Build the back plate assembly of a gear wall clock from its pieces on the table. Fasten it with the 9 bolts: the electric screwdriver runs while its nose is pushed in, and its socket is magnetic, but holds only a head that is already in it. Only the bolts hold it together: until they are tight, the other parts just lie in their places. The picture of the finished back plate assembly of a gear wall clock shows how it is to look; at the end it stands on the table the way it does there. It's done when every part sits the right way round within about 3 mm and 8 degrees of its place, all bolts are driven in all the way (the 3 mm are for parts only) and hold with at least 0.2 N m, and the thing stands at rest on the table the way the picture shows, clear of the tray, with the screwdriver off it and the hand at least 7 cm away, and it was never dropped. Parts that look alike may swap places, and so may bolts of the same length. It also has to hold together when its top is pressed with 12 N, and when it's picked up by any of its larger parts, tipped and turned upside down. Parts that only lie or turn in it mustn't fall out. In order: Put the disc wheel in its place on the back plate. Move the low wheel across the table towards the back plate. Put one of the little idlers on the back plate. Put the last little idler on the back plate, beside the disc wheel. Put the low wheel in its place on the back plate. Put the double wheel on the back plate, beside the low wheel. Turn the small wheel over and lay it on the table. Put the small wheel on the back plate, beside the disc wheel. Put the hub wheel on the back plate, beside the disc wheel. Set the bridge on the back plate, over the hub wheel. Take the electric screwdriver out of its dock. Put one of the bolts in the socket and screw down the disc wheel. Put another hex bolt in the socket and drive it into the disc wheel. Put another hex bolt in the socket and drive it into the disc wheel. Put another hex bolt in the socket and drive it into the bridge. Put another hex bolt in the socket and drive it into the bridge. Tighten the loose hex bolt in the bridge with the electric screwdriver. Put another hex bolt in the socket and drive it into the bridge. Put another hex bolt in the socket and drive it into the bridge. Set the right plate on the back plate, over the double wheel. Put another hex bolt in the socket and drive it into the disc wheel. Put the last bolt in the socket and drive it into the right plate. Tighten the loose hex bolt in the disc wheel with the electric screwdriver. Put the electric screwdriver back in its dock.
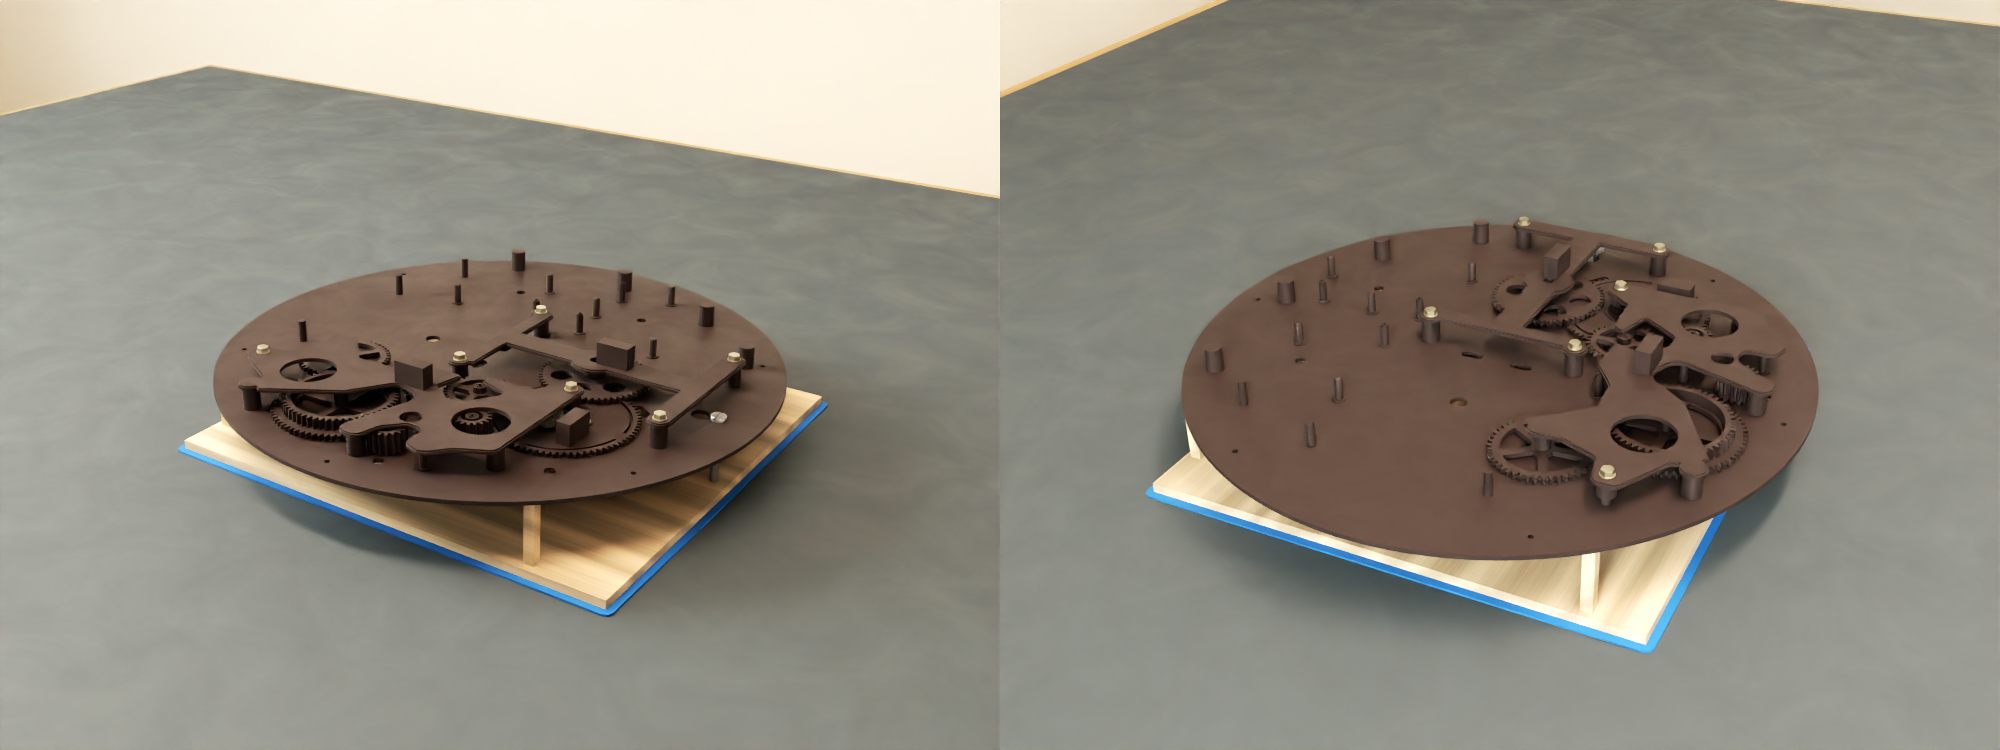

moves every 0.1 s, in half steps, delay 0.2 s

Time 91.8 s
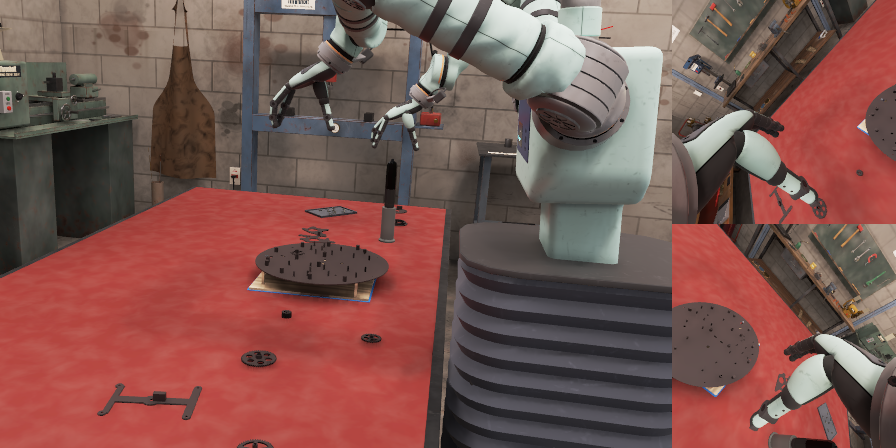C514 R540542638500600500401500517080t513490603i518589604m503589605e610443624 L490522544500600500598500483080t513510603i518411604m503411605e513465465

R502496498 L502498498
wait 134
L503498497
L502500498
L502500498
hold
hold
hold
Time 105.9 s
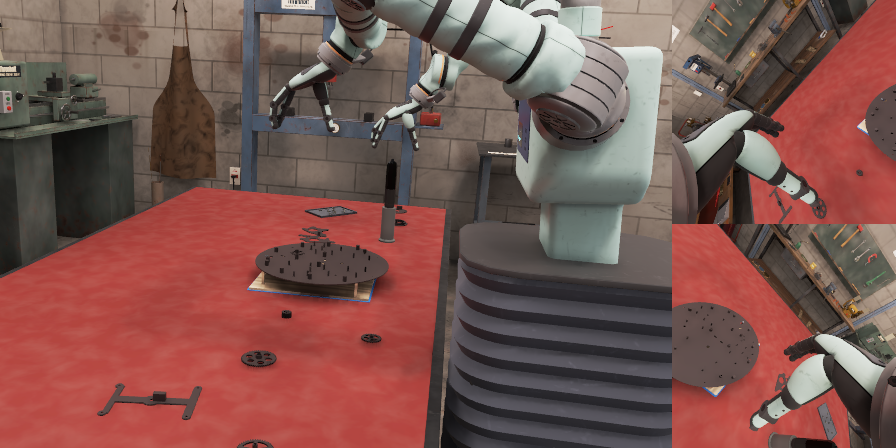C514 R540542638500600500401500517080t513490603i518589604m503589605e610443624 L490522544500600500598500483080t513510603i518411604m503411605e512466465

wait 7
R498496498501498504500
R485494499502496508500
R470492502503494514500
R456490503504490518500
R441488503505488523500e516558556
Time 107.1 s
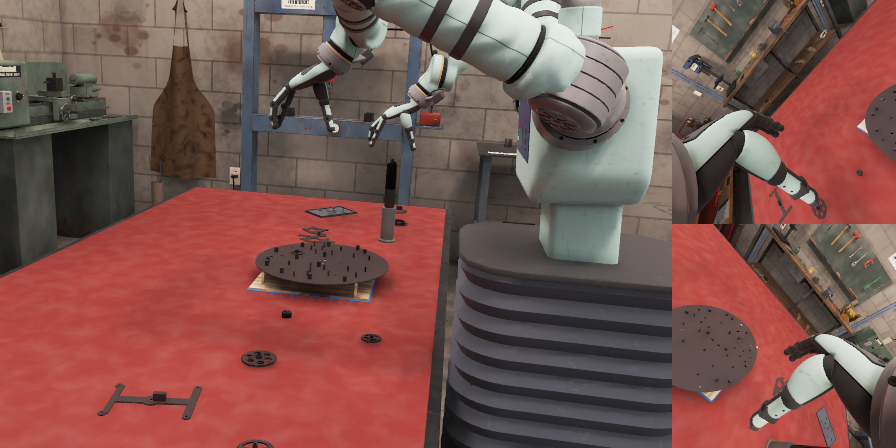C514 R536541639494600501401494514080t513490603i518589604m503589605e612446628 L490522544500600500598500483080t513510603i518411604m503411605e512466466

R430486499506486527500e517578568
R419484493508484529500e508594572
R409482485508482529500e493610573
R401480470508480527500
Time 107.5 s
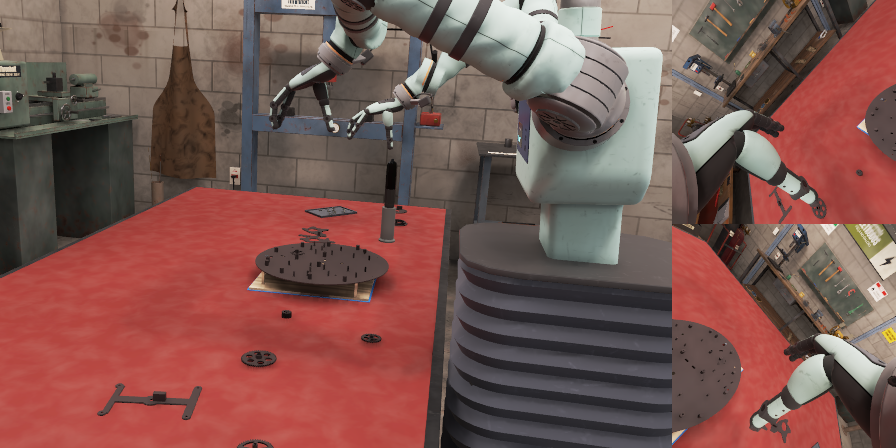C514 R520539639476597504403476503080t513490603i518589604m503590605e614461641 L490522544500600500598500483080t513510603i518411604m503411605e513466465

R394478456507480525500e453628555
R393478441509478521500 L501498496
R397480430511476512500e411624523
R417490430513476493500e403614505
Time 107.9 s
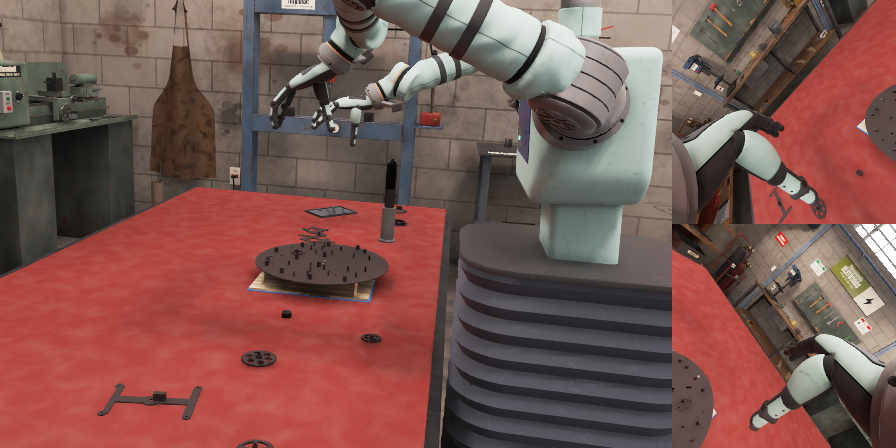C514 R497535631459591504409460486080t513490603i518589604m503590605e605488653 L490522544500600500598500483080t513510603i518411604m503411605e512466465

R455502436513474475500e410592491
R498508445510468463500e431566484
R529512453508460459500e448554485
R541500460506452464500e458538485
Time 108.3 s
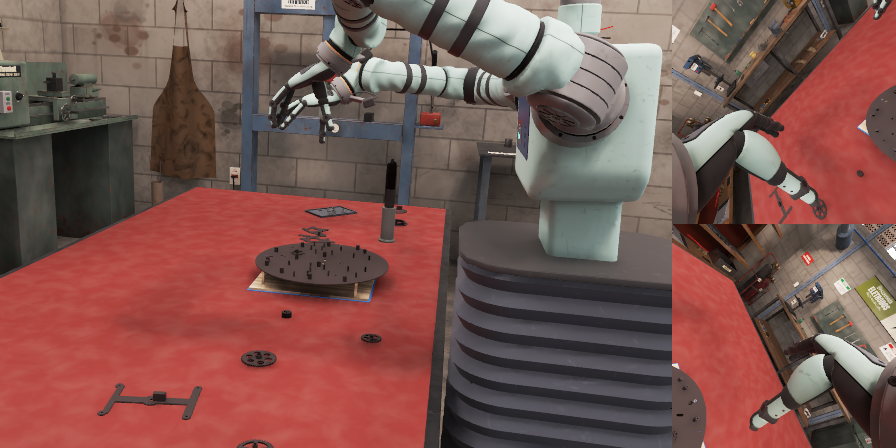C514 R487536618474596504409477465080t513490603i518589604m503590605e586508652 L490523544500600500598500483080t513510603i518411604m503411605e512466465

R543498464503450469500e464532485
R540490469499452478500e470524486
R535488474499456484500e475520489
R529488481500464490500
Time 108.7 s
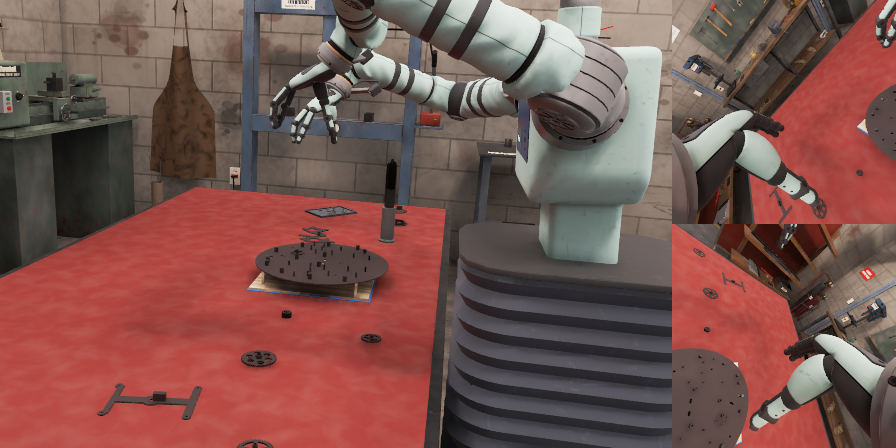C514 R496537610495600501425497433080t513490603i518589604m503590605e579515650 L490522544500600500598500483080t513510603i518411604m503411605e513465465

R518490488499476494500e486510493
R511492494500488498500
hold
hold
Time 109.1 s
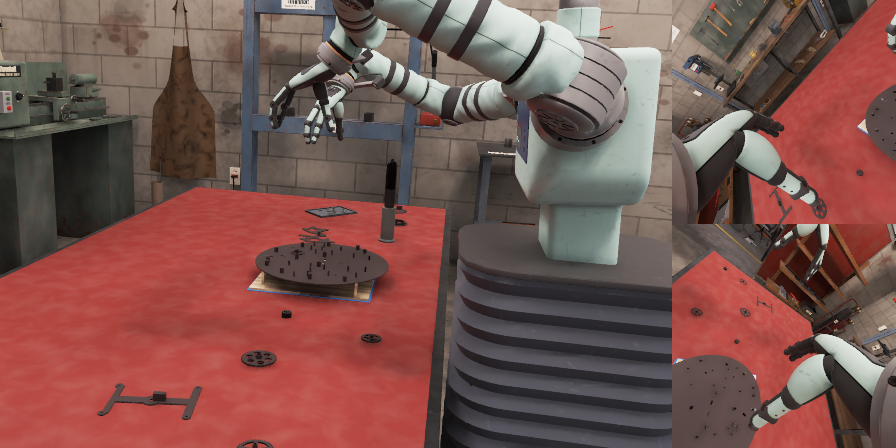C514 R500535608500600500440500420080t513490603i518589604m503590605e577517648 L490522544500600500598500483080t513510603i518411604m503411605e513465465

hold
hold
hold
hold
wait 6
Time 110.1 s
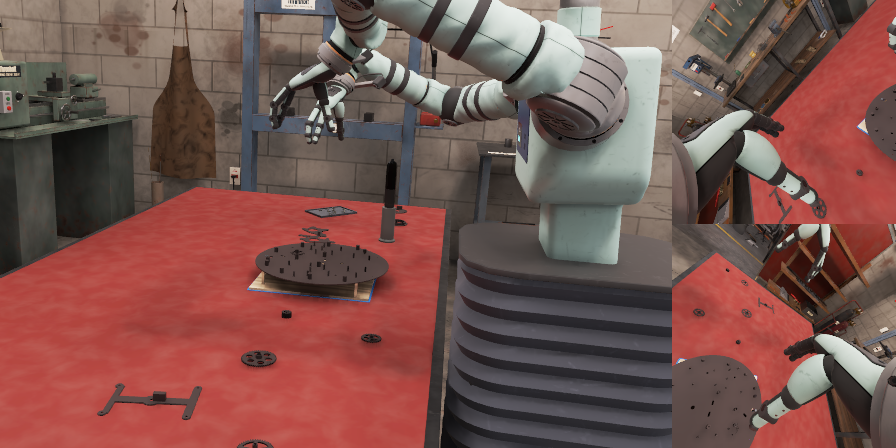C514 R500535608500600500440500420080t513490603i518589604m503590605e577517648 L490522544500600500598500483080t513510603i518411604m503411605e513466465

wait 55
E496499
E476495
E445490
E413483
E391479
R501496497 E386478
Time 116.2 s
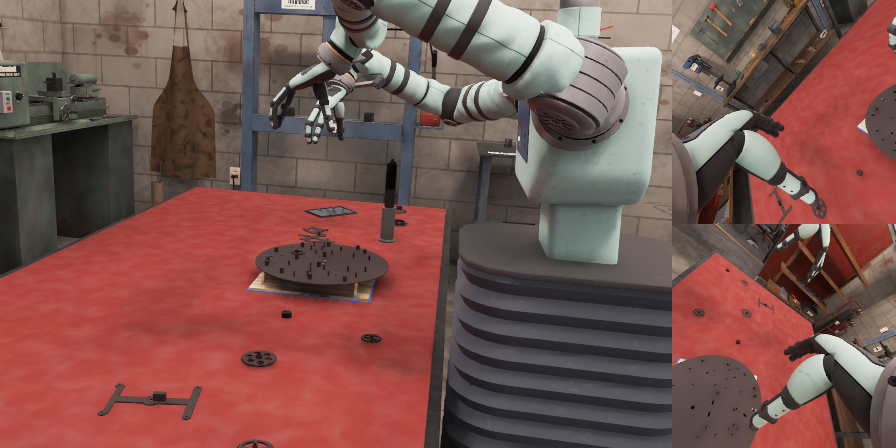C514 R500535608500600500440500420080t513490603i518589604m503590605e577517648 L490522544500600500598500483080t513510603i518411604m503411605e513466465

E399481
E430487
hold
hold
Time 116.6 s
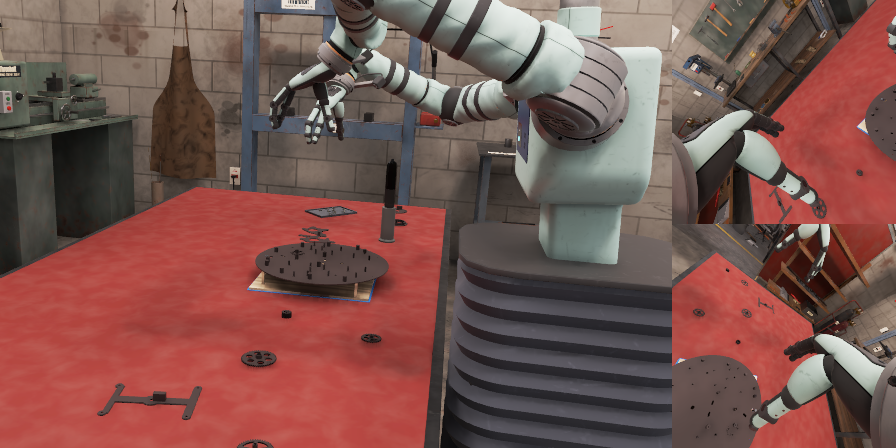C514 R500535608500600500440500420080t513490603i518589604m503590605e576517648 L490522544500600500598500483080t513510603i518411604m503411605e513466465

hold
hold
hold
hold
hold
